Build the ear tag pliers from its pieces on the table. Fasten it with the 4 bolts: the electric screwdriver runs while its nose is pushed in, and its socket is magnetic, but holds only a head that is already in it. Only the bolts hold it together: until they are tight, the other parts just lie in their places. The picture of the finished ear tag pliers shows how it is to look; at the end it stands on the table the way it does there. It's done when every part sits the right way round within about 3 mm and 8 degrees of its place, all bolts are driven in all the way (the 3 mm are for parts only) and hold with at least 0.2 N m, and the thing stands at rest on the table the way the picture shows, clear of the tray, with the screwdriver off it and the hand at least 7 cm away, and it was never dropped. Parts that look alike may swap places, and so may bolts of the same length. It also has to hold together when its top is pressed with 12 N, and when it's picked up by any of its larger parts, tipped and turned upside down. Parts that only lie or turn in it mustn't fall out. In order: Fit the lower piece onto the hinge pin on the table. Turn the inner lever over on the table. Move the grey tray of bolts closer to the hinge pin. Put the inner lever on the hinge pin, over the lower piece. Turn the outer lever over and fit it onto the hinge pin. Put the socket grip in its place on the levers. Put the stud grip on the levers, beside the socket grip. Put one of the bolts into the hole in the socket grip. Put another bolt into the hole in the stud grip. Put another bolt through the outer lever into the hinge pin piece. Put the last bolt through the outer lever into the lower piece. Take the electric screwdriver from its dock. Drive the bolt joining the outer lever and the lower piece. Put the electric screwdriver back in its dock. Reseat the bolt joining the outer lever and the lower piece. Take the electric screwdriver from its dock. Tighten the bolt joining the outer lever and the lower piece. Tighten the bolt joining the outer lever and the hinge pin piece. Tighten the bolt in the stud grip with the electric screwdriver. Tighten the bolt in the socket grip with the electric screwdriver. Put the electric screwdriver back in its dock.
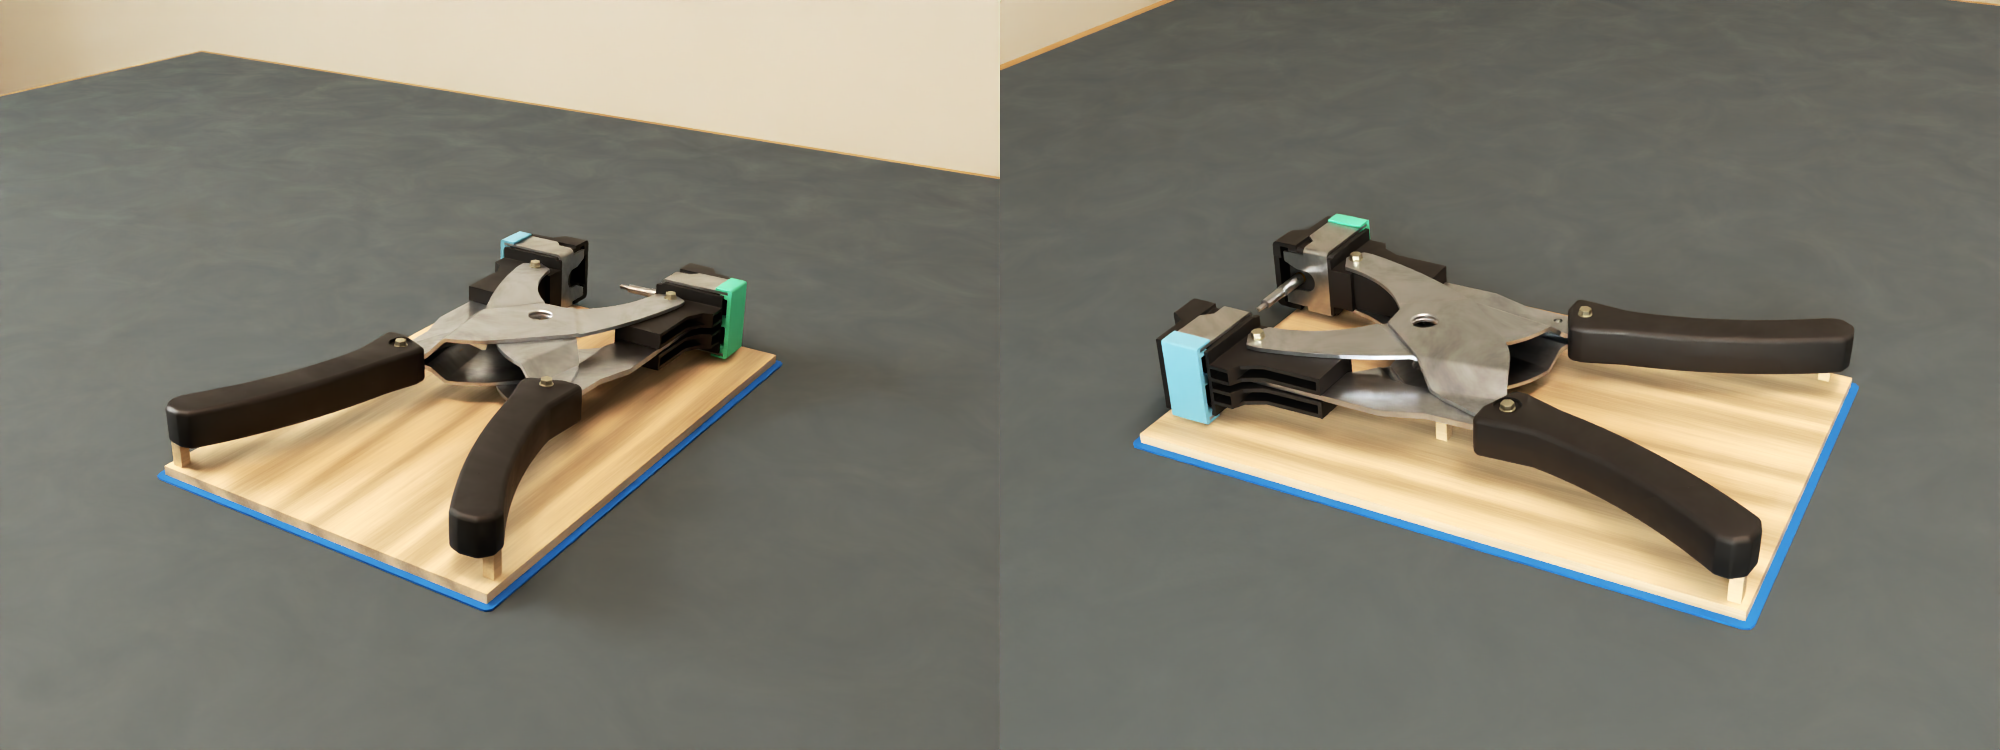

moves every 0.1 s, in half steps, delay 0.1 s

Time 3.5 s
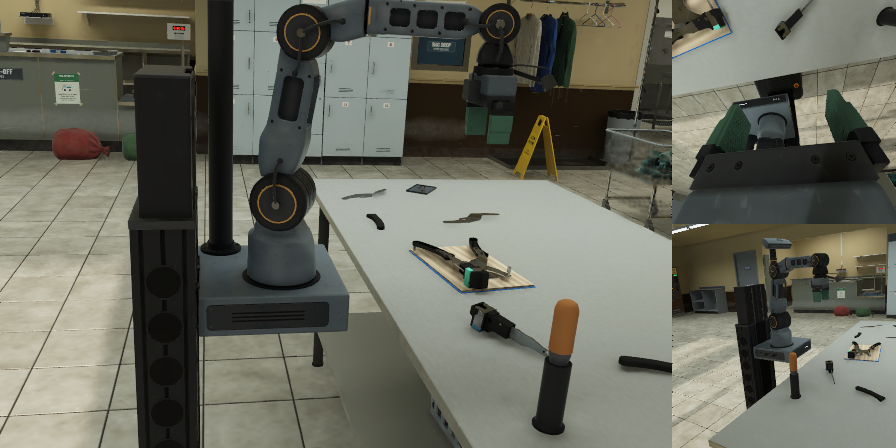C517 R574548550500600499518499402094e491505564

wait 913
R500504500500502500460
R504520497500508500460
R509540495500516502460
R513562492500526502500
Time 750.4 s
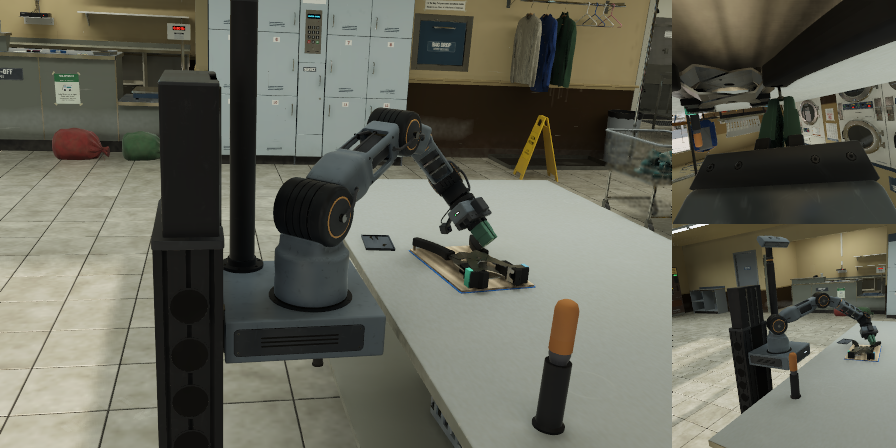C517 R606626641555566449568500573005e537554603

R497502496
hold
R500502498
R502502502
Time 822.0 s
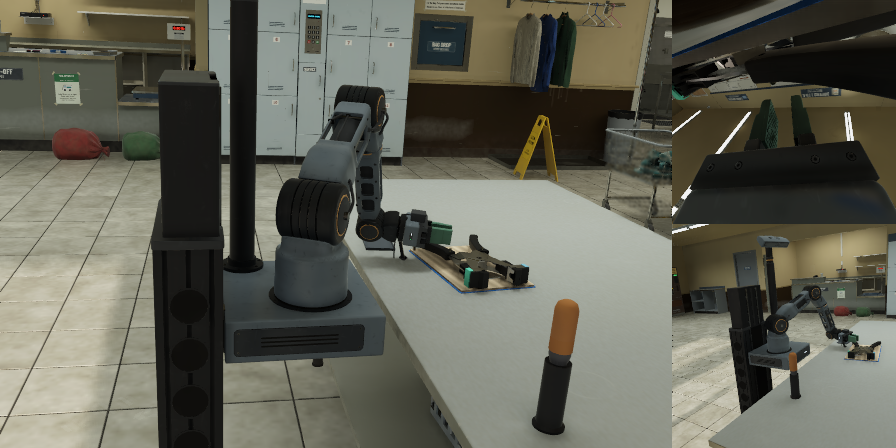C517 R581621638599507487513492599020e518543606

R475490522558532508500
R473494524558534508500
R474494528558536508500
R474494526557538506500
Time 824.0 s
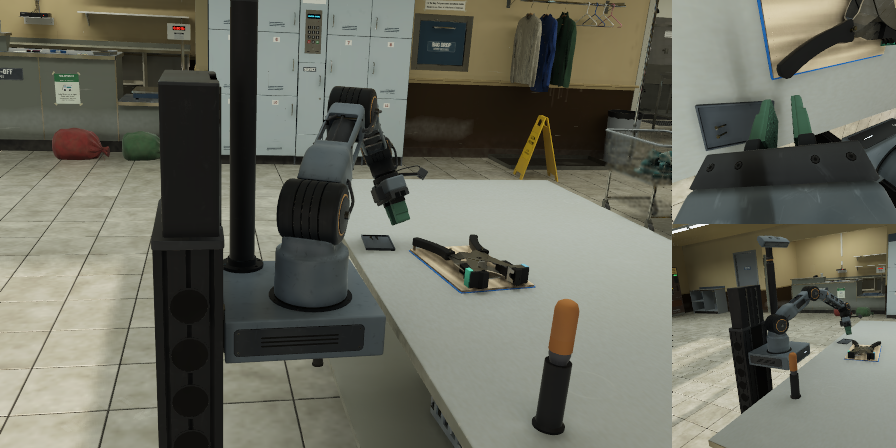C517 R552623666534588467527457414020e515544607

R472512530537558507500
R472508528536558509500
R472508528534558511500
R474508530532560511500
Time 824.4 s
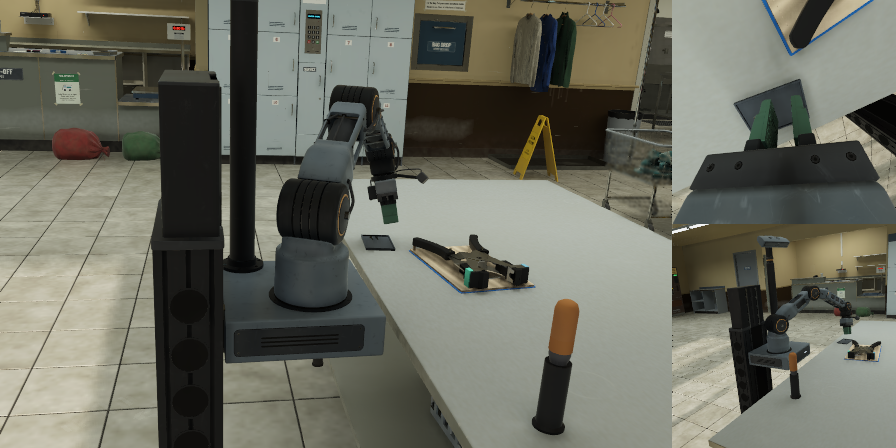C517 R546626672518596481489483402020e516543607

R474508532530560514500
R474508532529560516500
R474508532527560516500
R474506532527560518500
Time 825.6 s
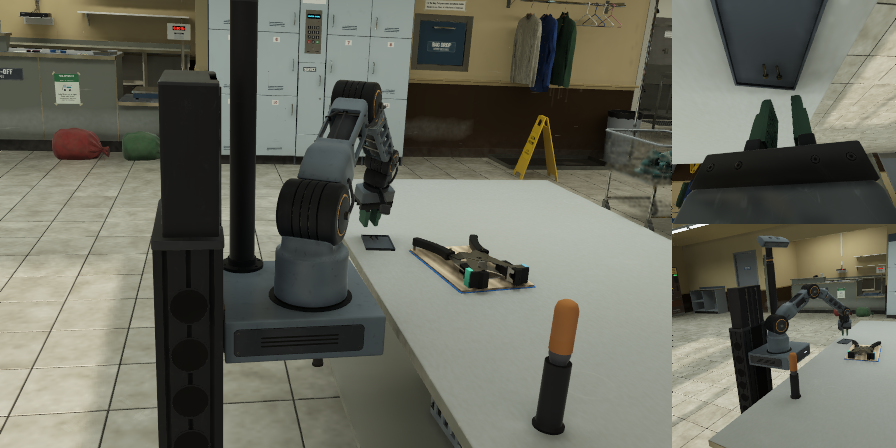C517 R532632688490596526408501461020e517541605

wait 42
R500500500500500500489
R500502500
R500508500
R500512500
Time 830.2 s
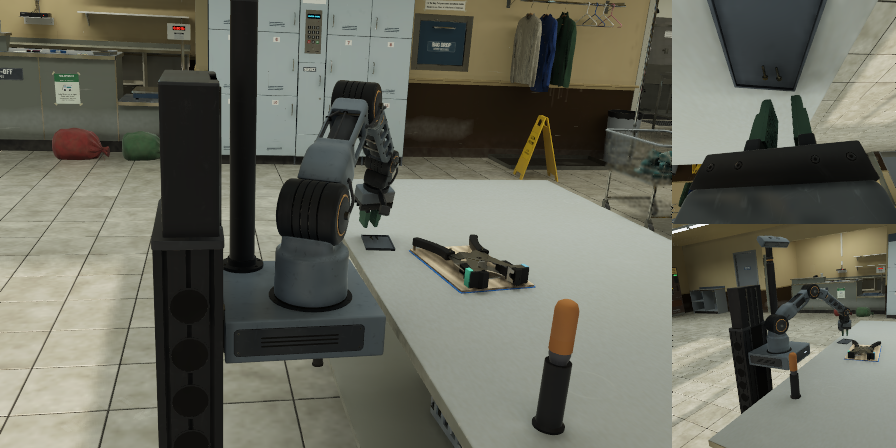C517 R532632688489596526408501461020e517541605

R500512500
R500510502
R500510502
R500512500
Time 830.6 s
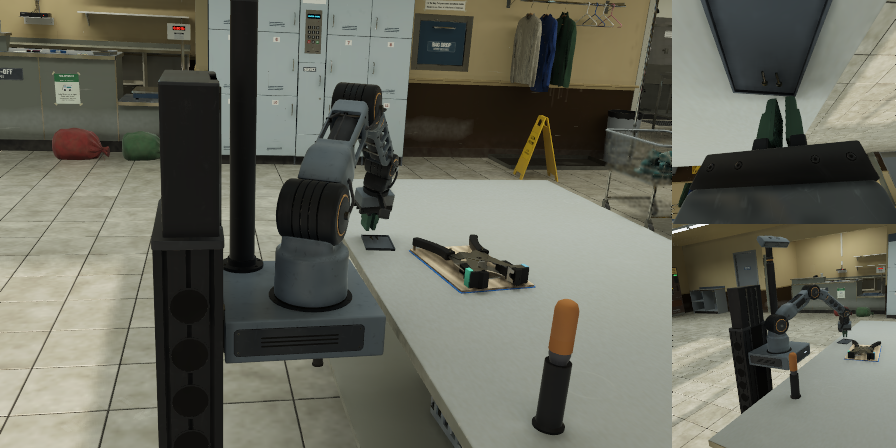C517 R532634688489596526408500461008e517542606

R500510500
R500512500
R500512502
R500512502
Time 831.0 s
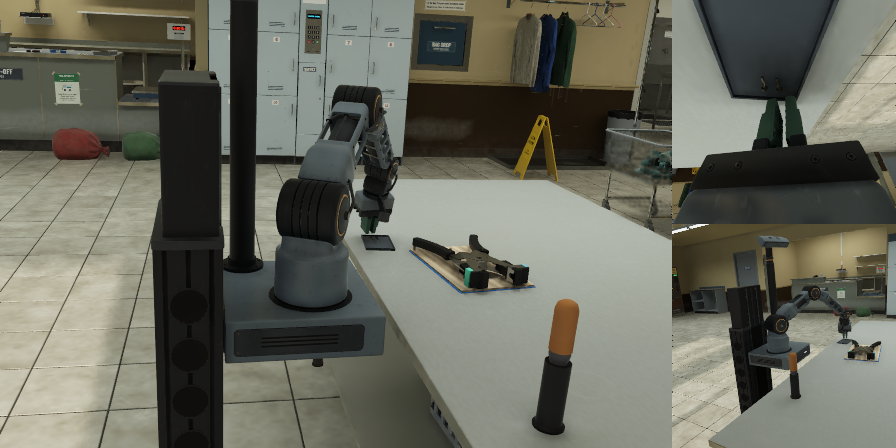C517 R532637688489596526408500461008e517543606

R502510500
R502508498
hold
R500502500
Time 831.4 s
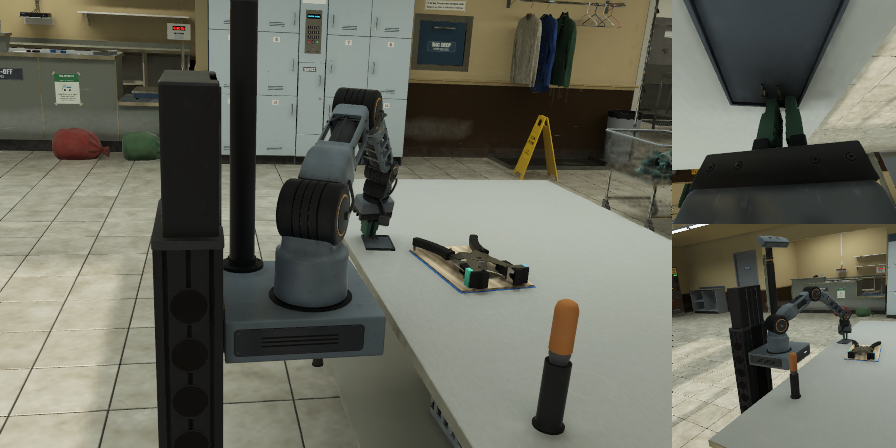C517 R533639688489596526408500461008e518545607

R500500500500500500503
R500500500500500500503
R500500500500500500503
R500500498500500500503
R502500498500500500503
R502502498500500500497
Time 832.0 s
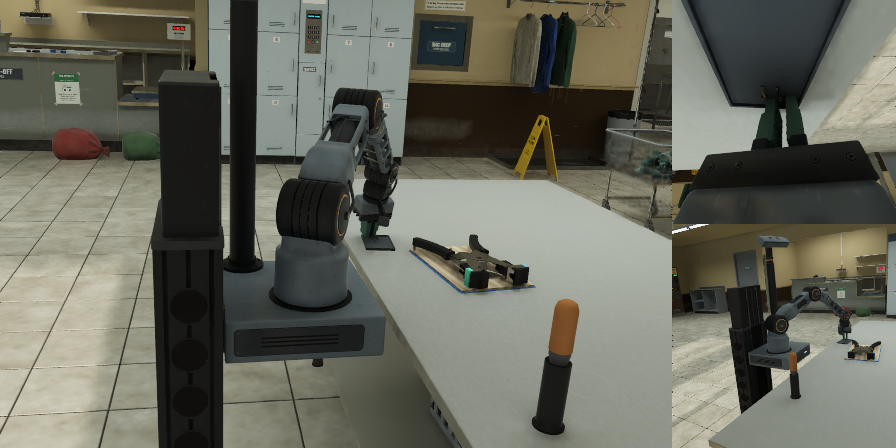C517 R532639688489596526408500461011e518545607

hold
hold
R500500500500500500493
hold
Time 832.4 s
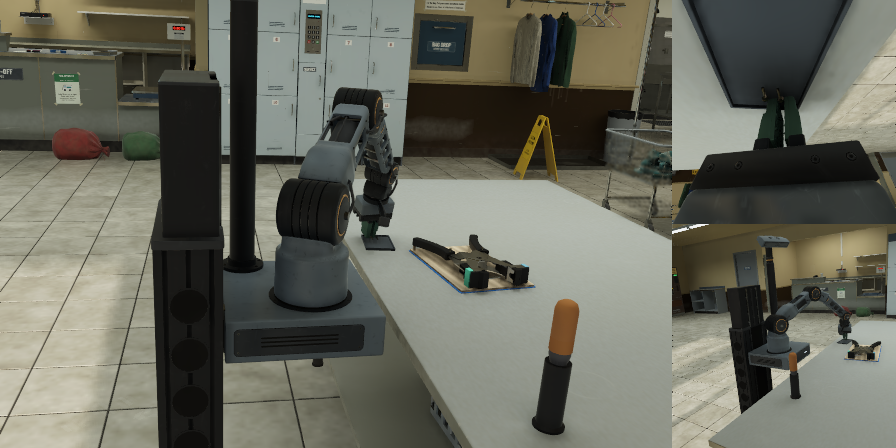C517 R533639688489596526408501461006e518545607

hold
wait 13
R500496500
R500490498500498500500
R503482495497494496500
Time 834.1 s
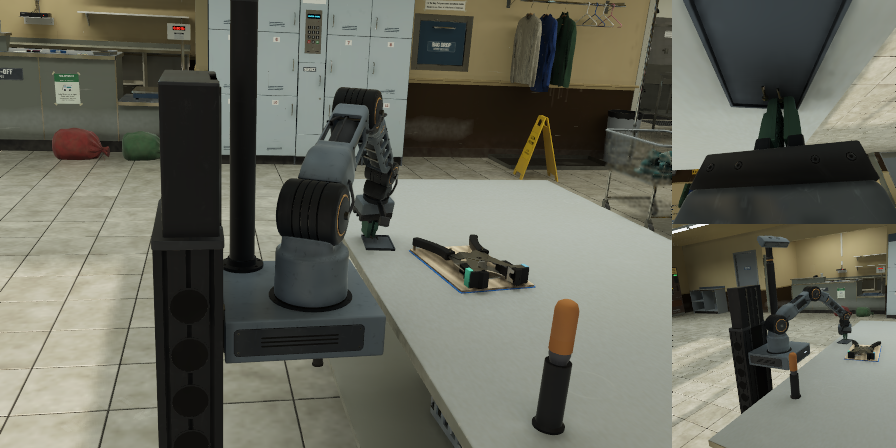C517 R533639688489596526408501461005e518545607

R508478489495486493500
R515476478492476487500
R521478465489464479500
R528480457484454476500
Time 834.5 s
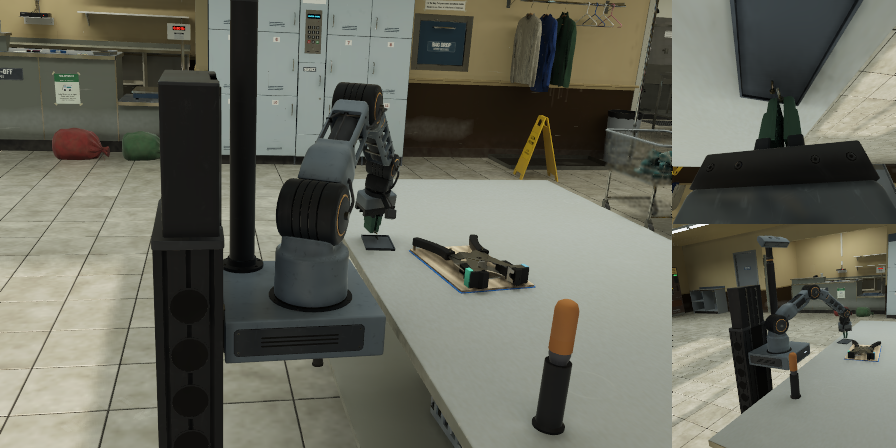C517 R534635686492597522412504452005e517542605

R532484457480446475500
R534484455478442473500
R533484453476440473500
R533484453476440475500
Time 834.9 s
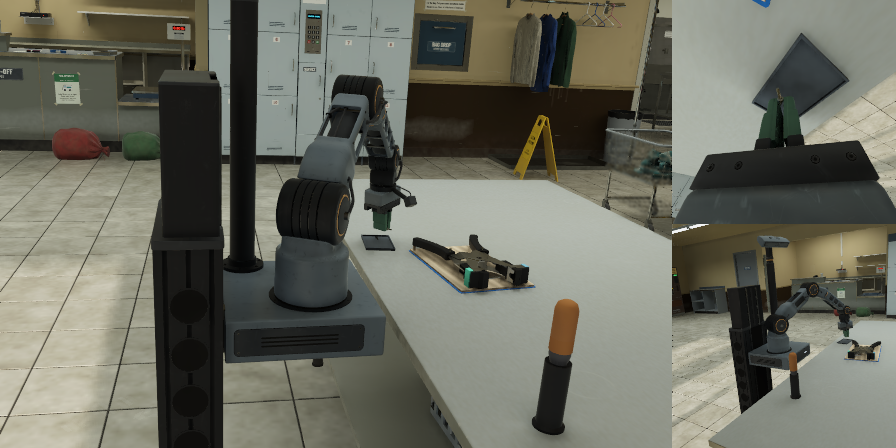C517 R541631677505599509438510422005e517538603

R535486450472440478500
R535482450471440480500
R535482452471440482500
R536484454469440484500
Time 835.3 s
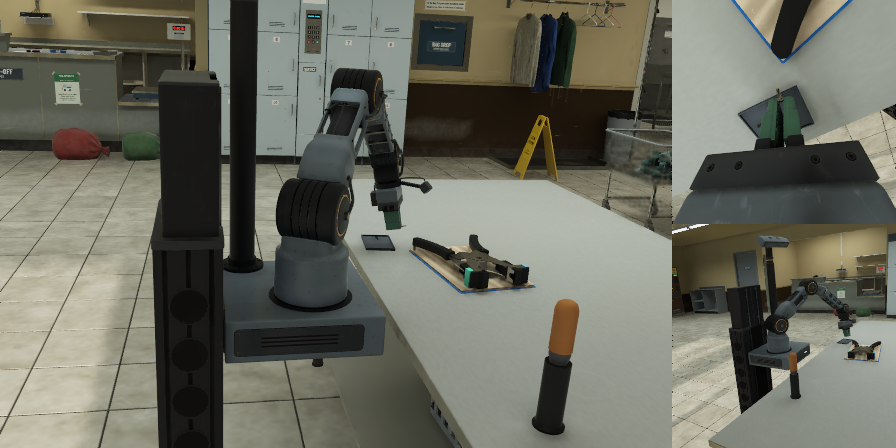C517 R549627665522597494483498401005e516534600

R534484455467442485500
R534486455466442487500
R532488455466442489500
R534492455464444489500
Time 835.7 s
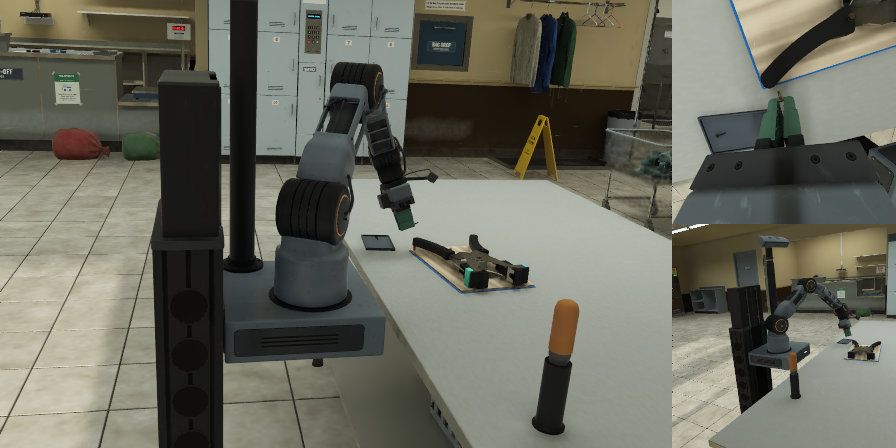C517 R556624657535593485519478404005e516531597

R534492455462444489500
R532494455460444492500
R532496455460444492500
R532494457461446494500
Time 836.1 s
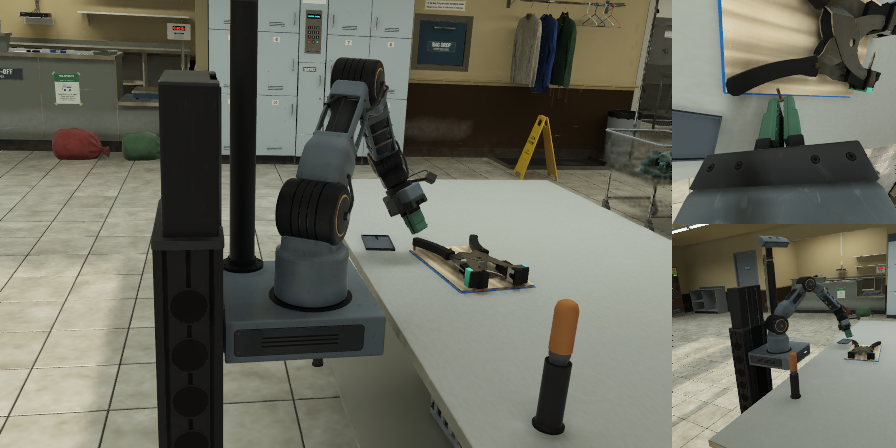C517 R563623646551583478555449434005e516529595

R532492457459448494500
R534494457457448494500
R534494459457448496500
R532492457455448497500
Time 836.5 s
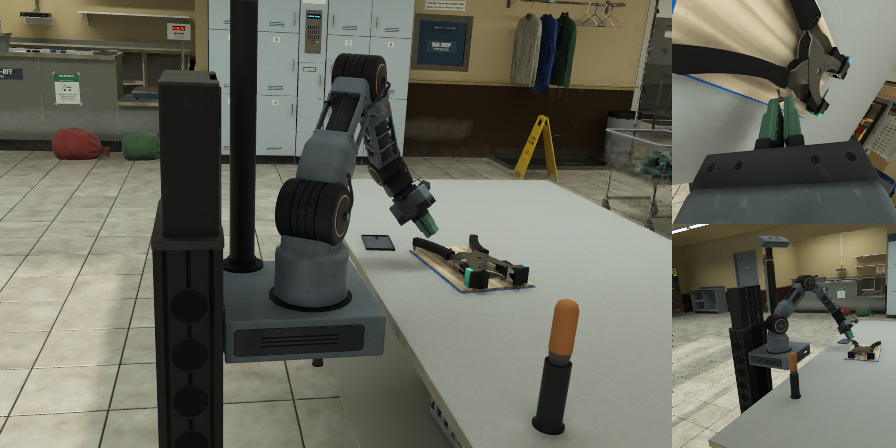C517 R571622638563574476570433477005e517526592

R530492457455450497500
R530494457455450497500
R532494459453450497500
R532496459453450495500
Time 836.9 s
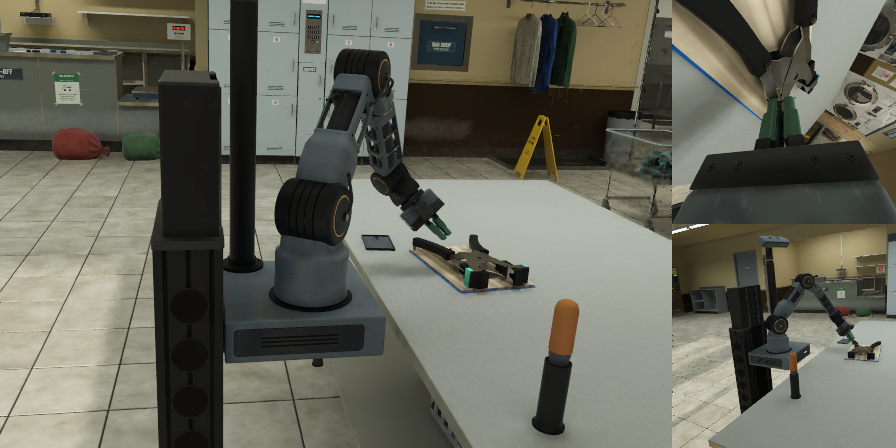C517 R577620629573565479568431526005e518524589

R532494459453452495500
R530494459453454497500
R530494459451454497500
R528494459451452495500
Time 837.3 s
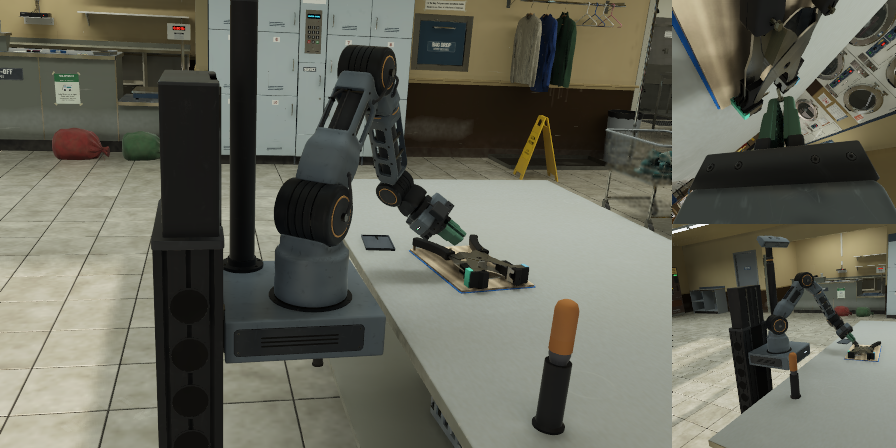C517 R584619620582556485549447569005e520522585

R528494459451452495500
R530496459451454495500
R531498461453456495500
R527506466457462494500
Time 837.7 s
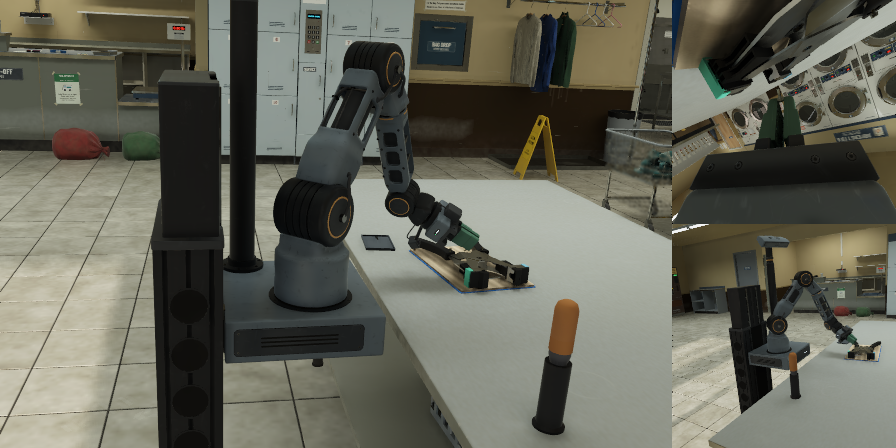C517 R590618613587549494523472593005e523520581

R520514471465468495500
R515520480475476498500
R508520487486486498500
R503516493494494499500
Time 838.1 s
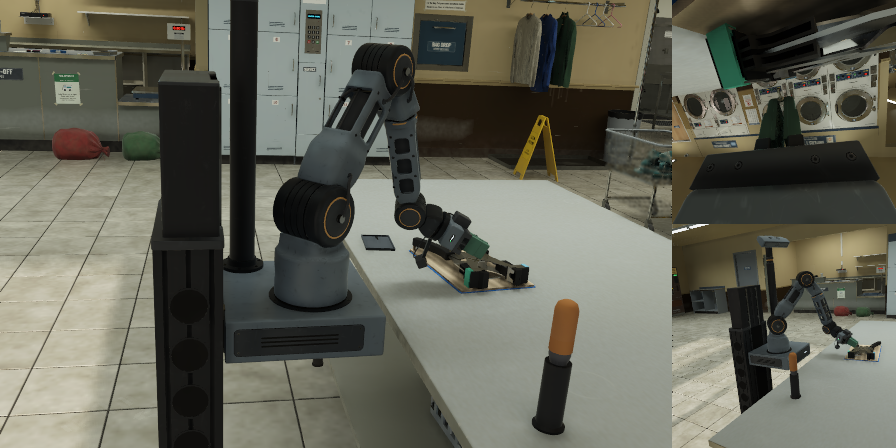C517 R594621607589546503499497600005e528520578

hold
R500502500
hold
hold
hold
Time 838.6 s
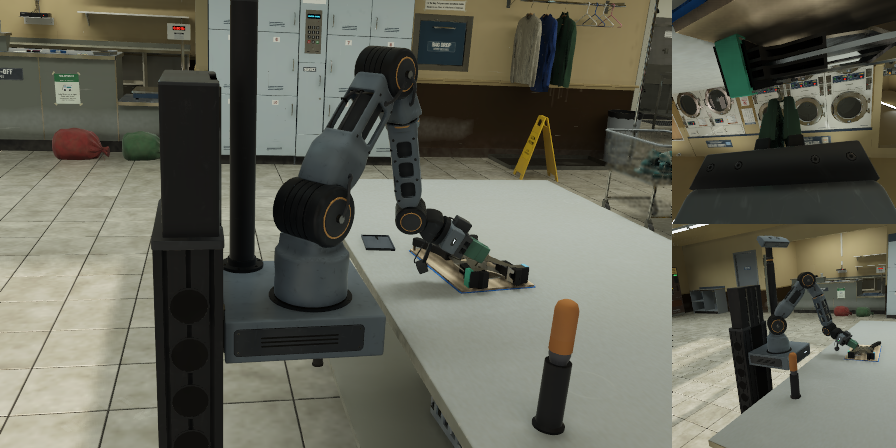C517 R595623606589546504496500600005e529522579

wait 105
R500502500
R500506500
R498508500
R498508502
R498508502
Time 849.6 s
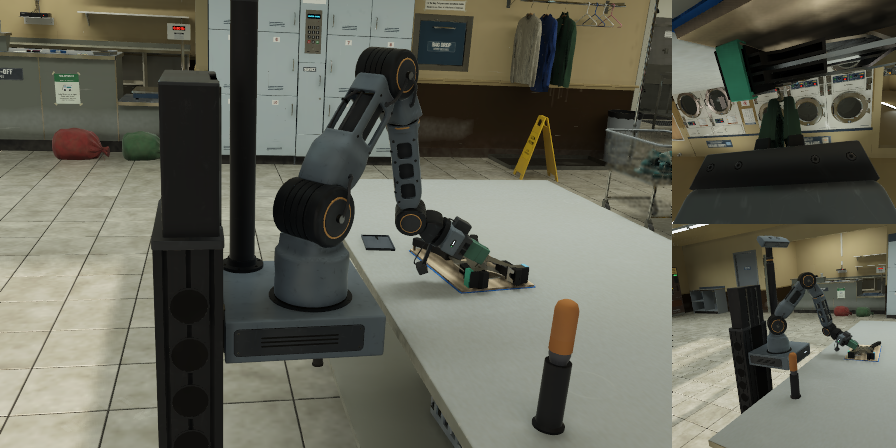C517 R594624607589546504496500600005e530522580

R500504500
R502502498
R501502496
hold
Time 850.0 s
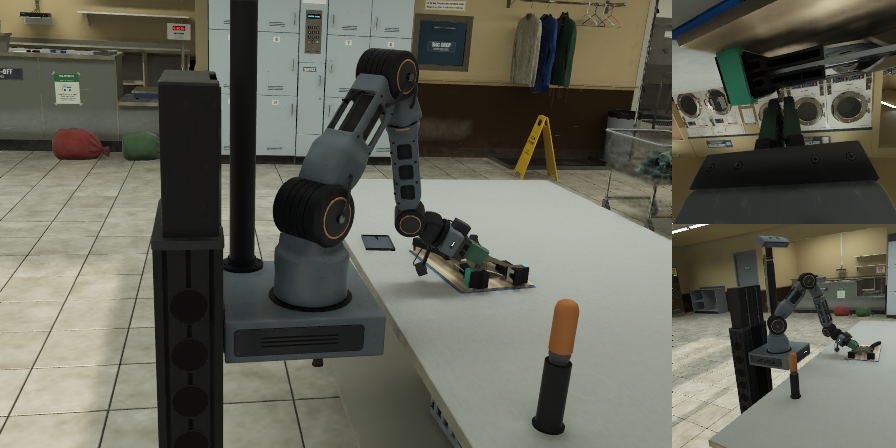C517 R594624607589545504496500600005e530523580

R502502500
R502504502
R501504504
hold
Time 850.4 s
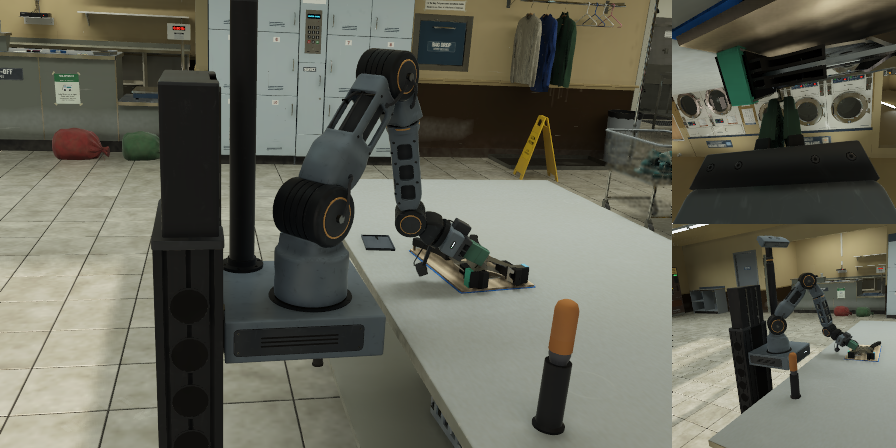C517 R595624607589545504496500600005e530523580

R500502500
R502502498
R501504496
hold
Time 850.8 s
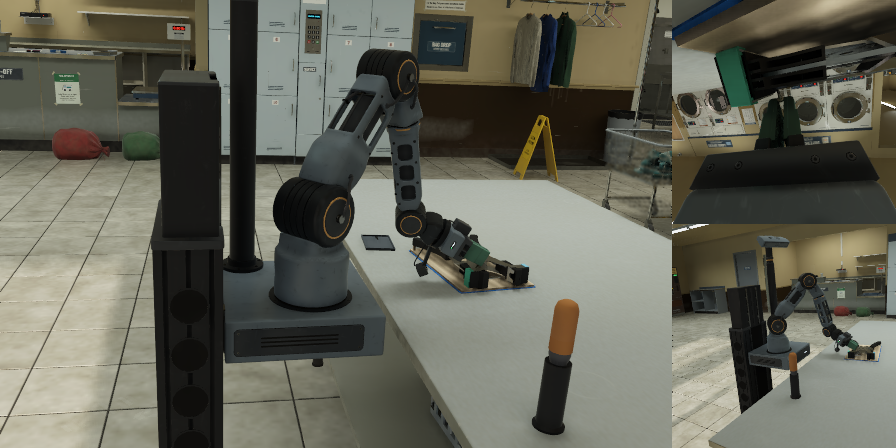C517 R595625607589545504496500600005e530523580

R502502500
R500500500499500494500
R496498501499500480500
R494498499499500468500
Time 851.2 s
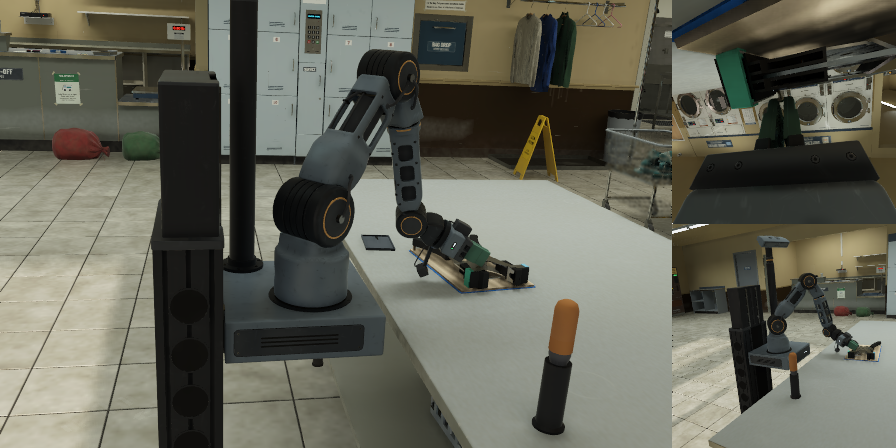C517 R595625607589545504496500600005e531524581

R492498499501500464500
R493498497501500465500
R492500499501500465500
R492500499500502470500
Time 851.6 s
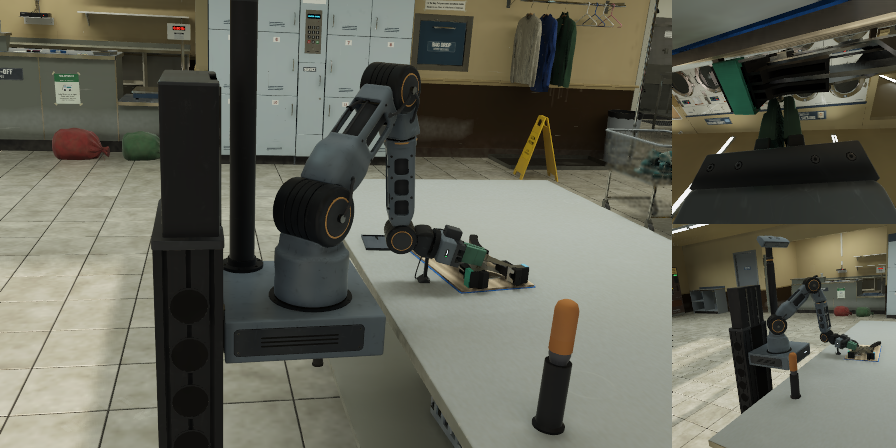C517 R594624607597524504496500600005e533531588

R494502499500502474500
R496500499499500480500
hold
R498500500
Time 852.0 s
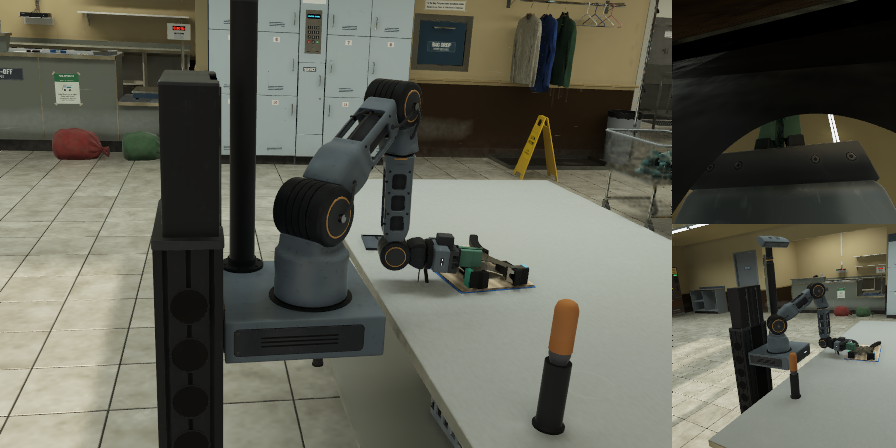C517 R592624606600503504496500600005e535539594

hold
R498502500
hold
hold
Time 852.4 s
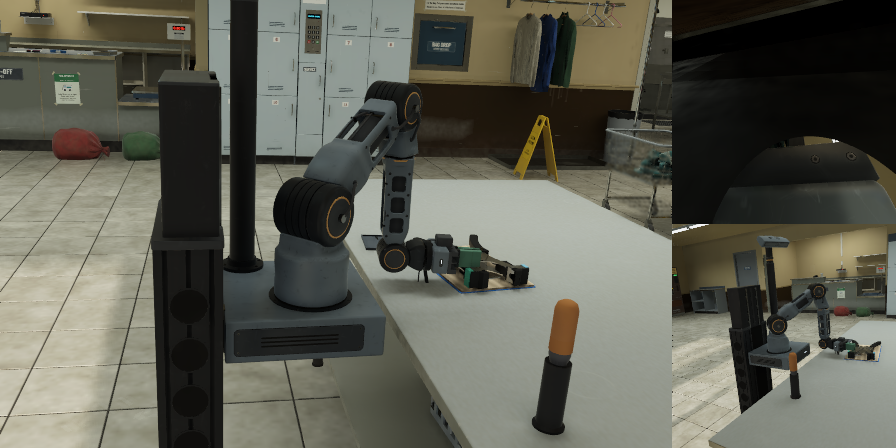C517 R592624606600502504496501600005e535539595

hold
hold
hold
hold
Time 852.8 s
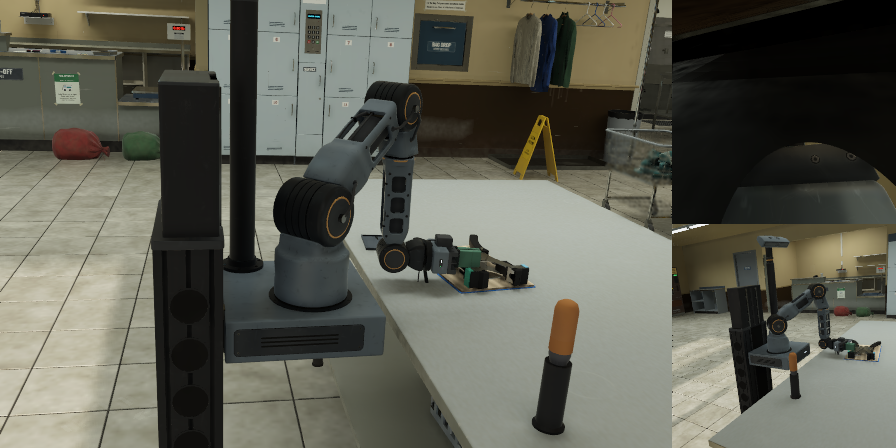C517 R592624606600502504496501600005e535539595

hold
R500500500502500500514
R500500500502500500508
R500500500500500500500
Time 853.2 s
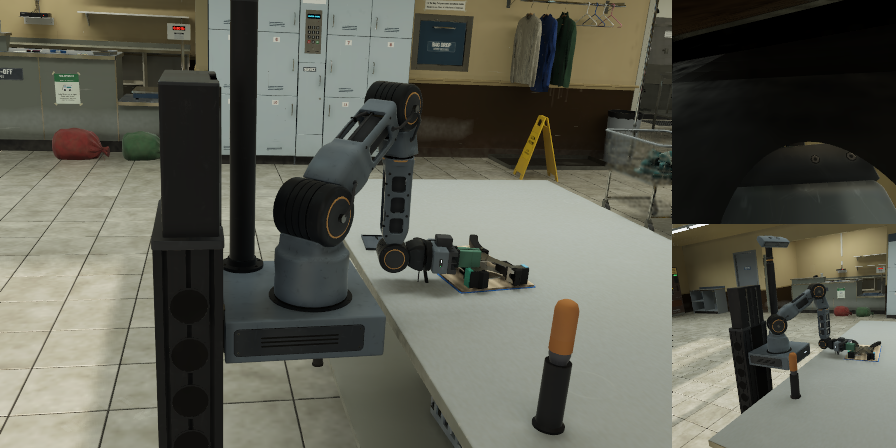C517 R592624606600502504496500600005e535539595

hold
hold
hold
hold
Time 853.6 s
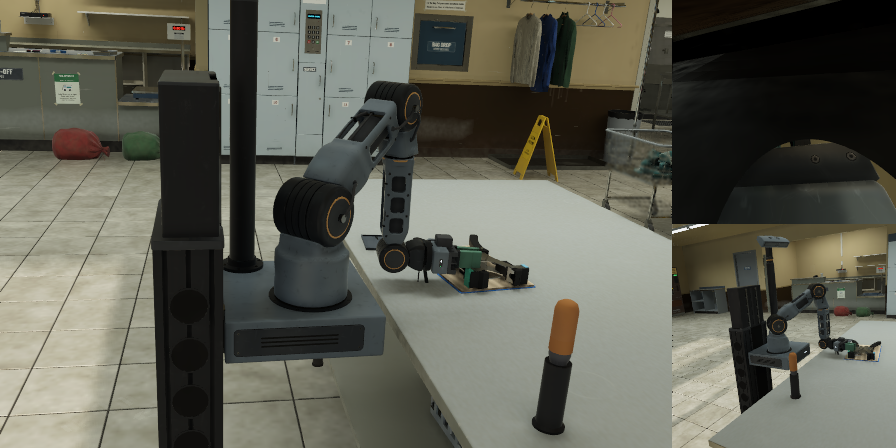C517 R592624606600502504496500600013e535539595

hold
hold
hold
hold
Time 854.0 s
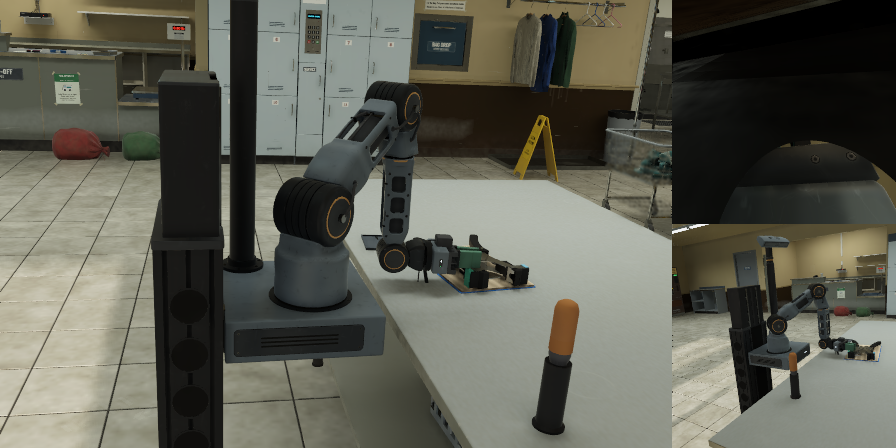C517 R592624606600502504496500600013e535539595

hold
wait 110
R500494500
R500484502502502500507
R497478507508506501500
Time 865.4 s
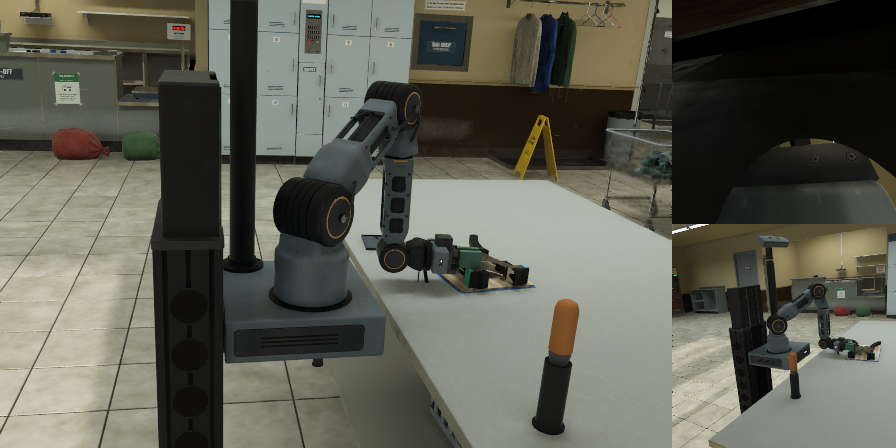C517 R592624606600502504496500600013e535539595

R492474513518512501500
R483476523531520503500
R478480530541526502500
R473486536549532503500
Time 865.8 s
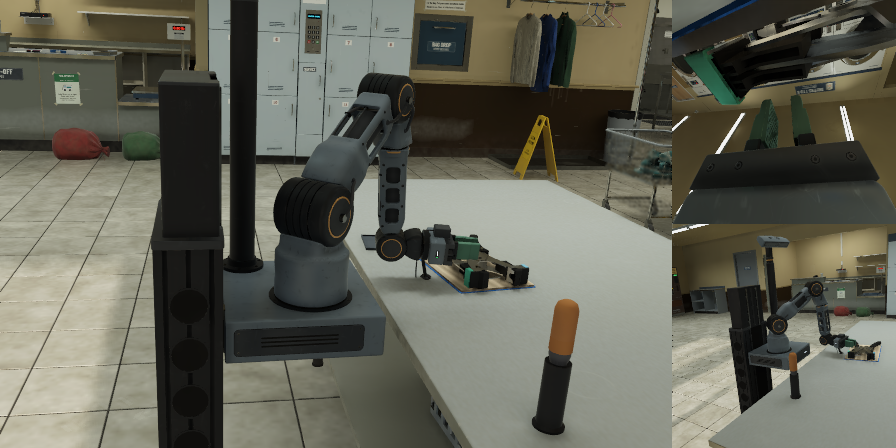C517 R590619609600503496505488599020e530535594

R472492541555536502500
R470494543559538501500
R470498543559538499500
R470500541556538498500
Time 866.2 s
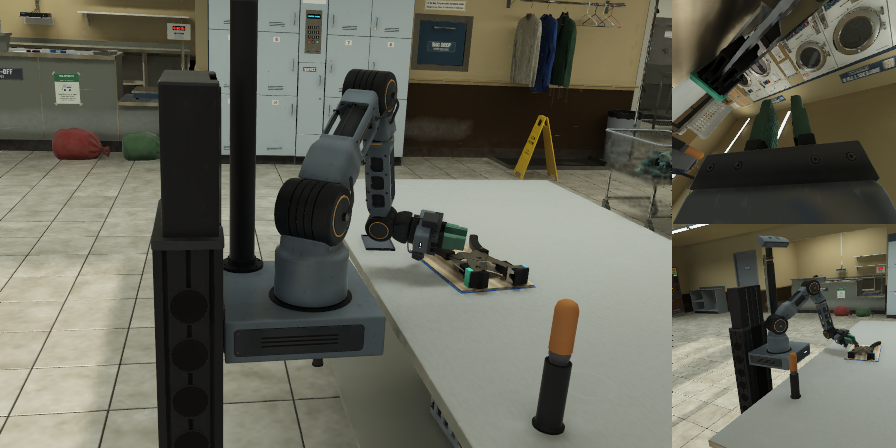C517 R585617616597509476525457587020e522534598

R470500541556538498500
R472502541556538498500
R472504541556538496500
R470506541556540494500
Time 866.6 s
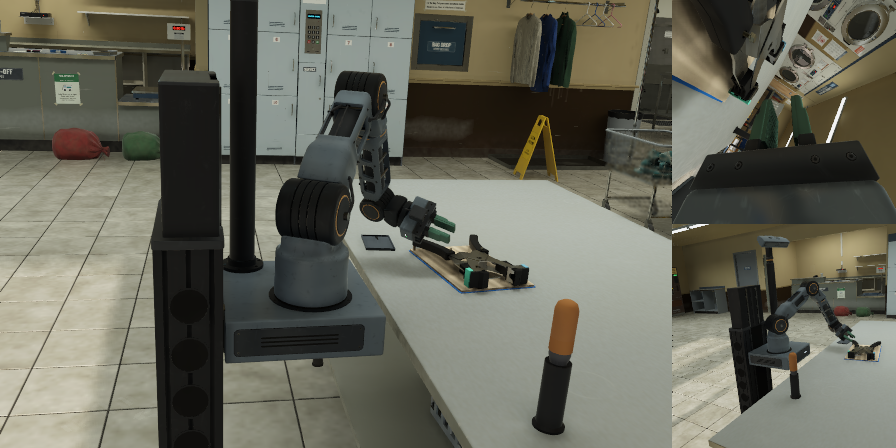C517 R578617626586525456546424546020e518536601

R468506541556540494500
R468506541556542494500
R468506543554542494500
R470506543552542494500
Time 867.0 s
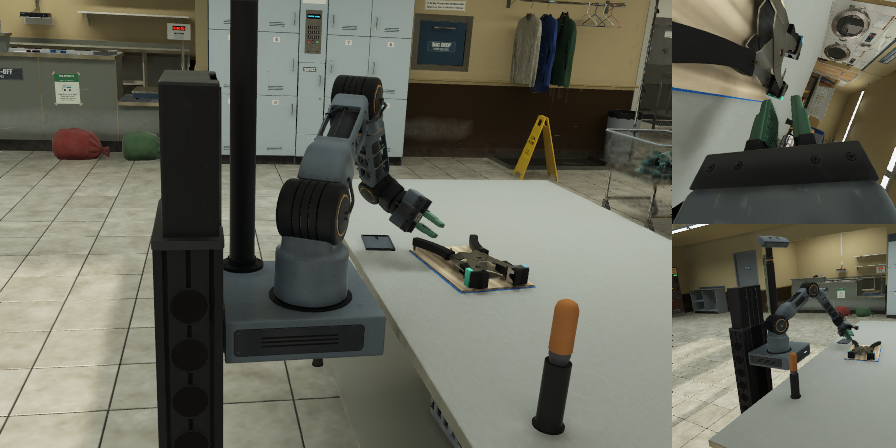C517 R571618634573542446549413498020e517538603

R470508545552544494500
R470508545552546496500
R471508547552546496500
R470508545550546497500
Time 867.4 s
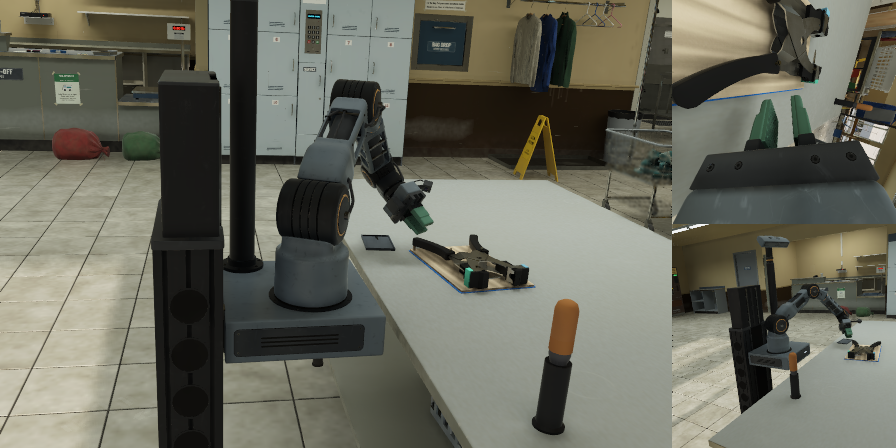C517 R564620644557561444537421452020e516540605

R470508545548548497500
R469510547546550497500
R469512547546550499500
R469512547545552501500
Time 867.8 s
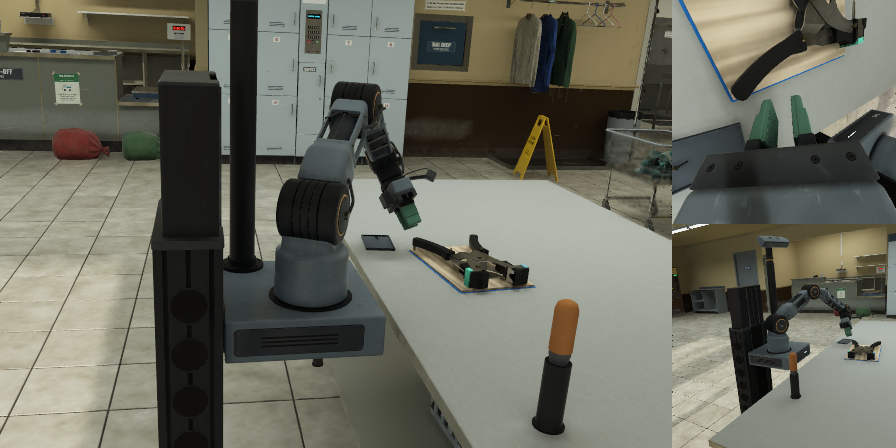C517 R559621652542576451516441421020e517542606

R470512545545552503500
R473514547543554504500
R473514549541554506500
R473512551542554508500
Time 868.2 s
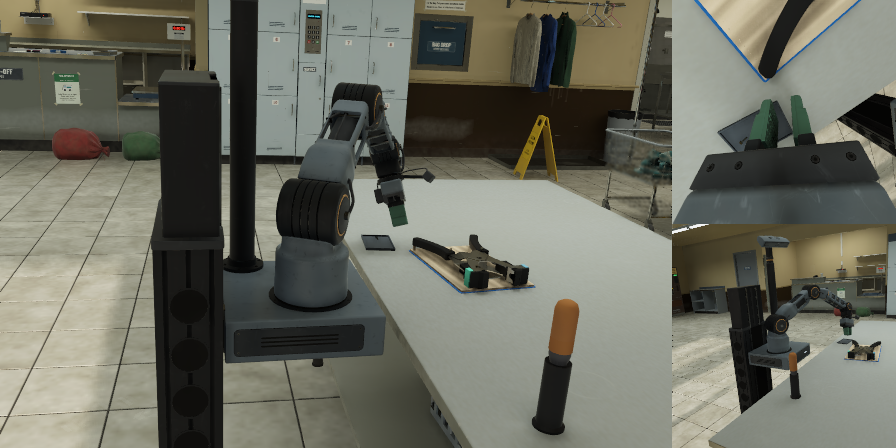C517 R552624662525591466483469406020e517542606

R471512551540556510500
R471510551538556513500
R471512551537556515500
R469510551535556519500
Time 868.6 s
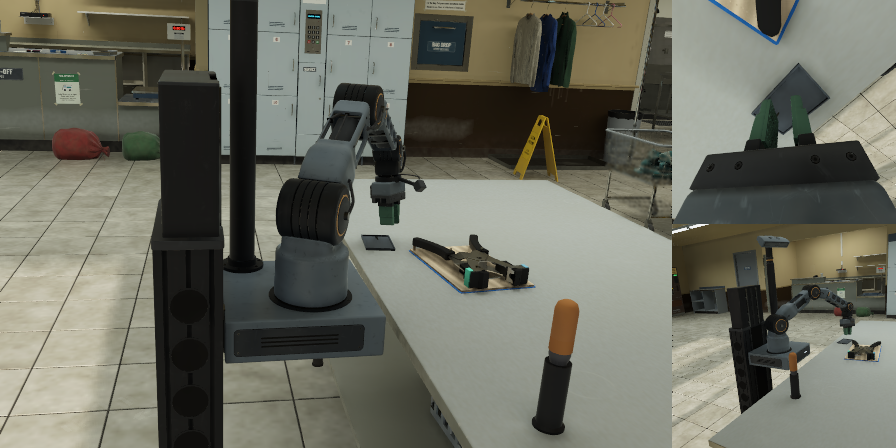C517 R545627674508599489443496418020e518542605

R469510551535554521500
R474512544531550520500
R481512535525542517500
R487514524518530513500
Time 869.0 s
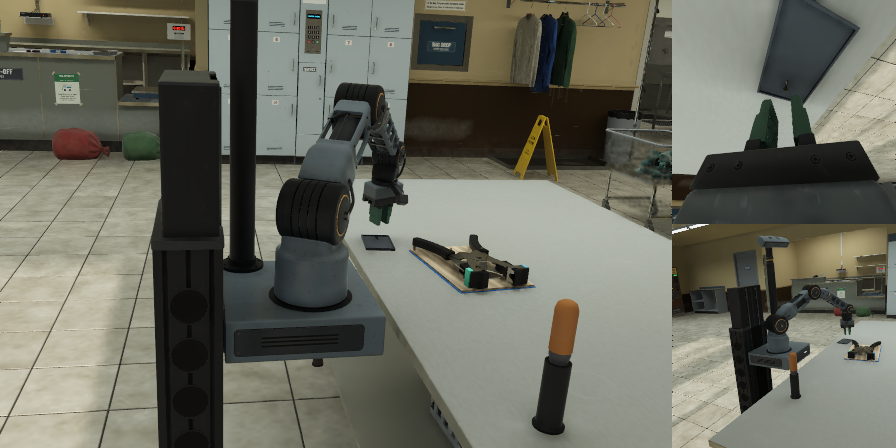C517 R539629684494599514416503446020e518542605

R492514517511518508500
R495510509505510505500
hold
hold
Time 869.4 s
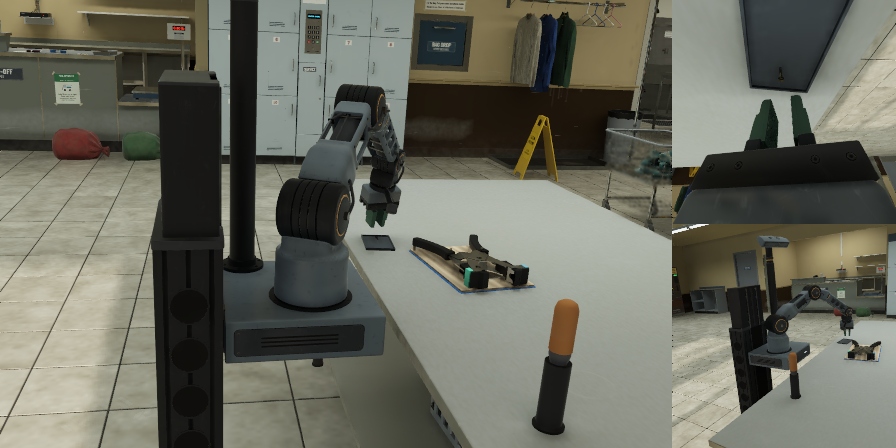C517 R537632688490597524408500460020e519543606

hold
hold
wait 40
R500504500502502500490
R500508500502504500500
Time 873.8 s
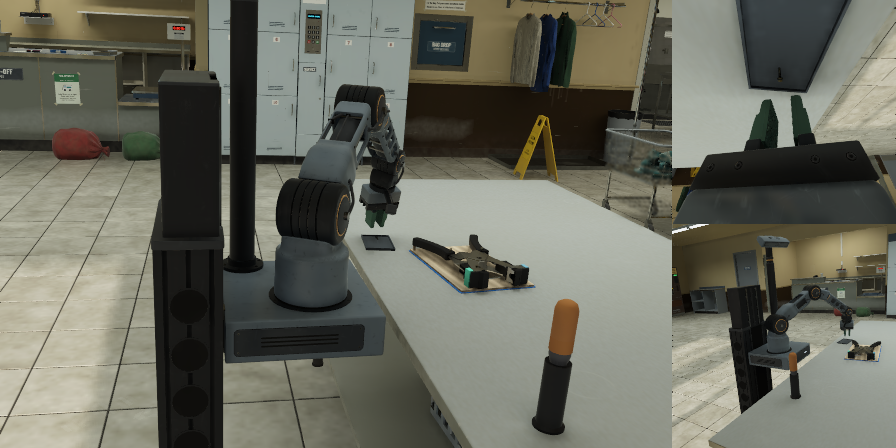C517 R537632688490597524408500460020e519543606

R502510502502508500500
R502510502500508500500
R502512502500508502500
R500512502502508502500
